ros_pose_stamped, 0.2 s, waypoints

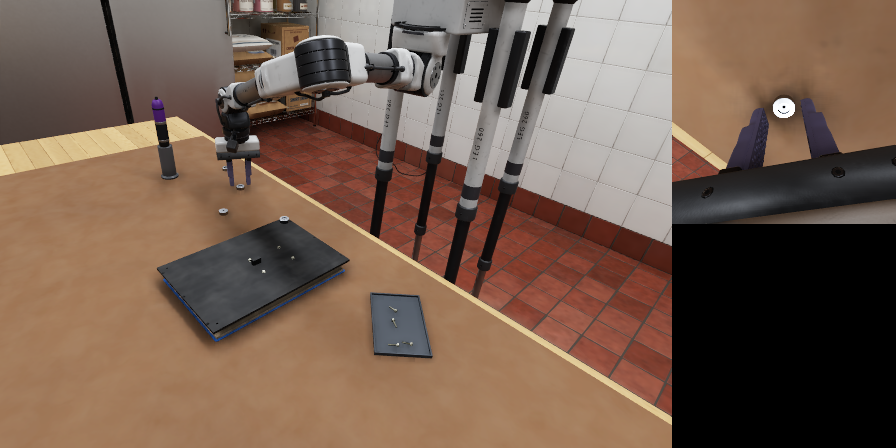R 593 -280 25, 0 0 -100, 91 -41 0, 34. Base. Camera 1101 641 529, -59 -61 -52, -74 67 6
pose: {position: {x: 0.5929, y: -0.2795, z: 0.0249}, orientation: {x: -0.839, y: -0.543, z: 0.000, w: 0.000}}
gripper: {position: 0.0337}
base: {forward: 0.0000, left: 0.0000, turn_left: 0.000}

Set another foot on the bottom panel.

pose: {position: {x: 0.5943, y: -0.2780, z: 0.0209}, orientation: {x: -0.839, y: -0.544, z: -0.003, w: 0.004}}
base: {forward: -0.0001, left: 0.0008, turn_left: 0.000}
